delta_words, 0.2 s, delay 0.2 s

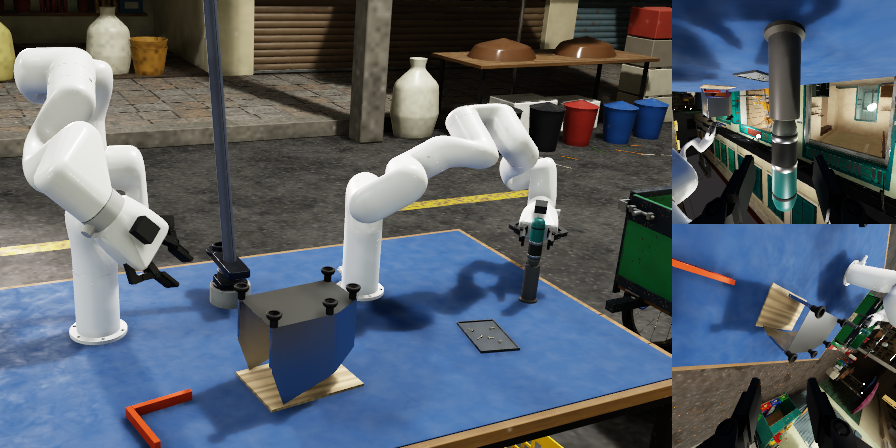R -261 573 1335, 64 71 30, 34 -61 72, 46. L 556 734 1991, -27 17 -95, 96 0 -27, 58. Camera 882, 2 34 94, 100 -5 0

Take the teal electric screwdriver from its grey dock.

R right 0 L left 4 down 4 near 17 close 1
